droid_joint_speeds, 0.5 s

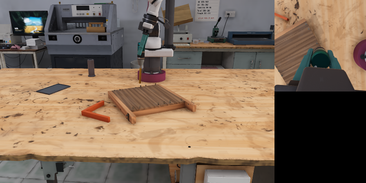R joints -2 -1 129 -38 64 98, 261 -60 207, -1 -29 -96, -98 17 -4, 35. Camera 1349 -32 384, -94 -4 -33, -4 100 -1

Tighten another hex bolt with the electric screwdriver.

[0.14, 0.04, -0.07, 0.13, 0.02, -0.24, 0.68]
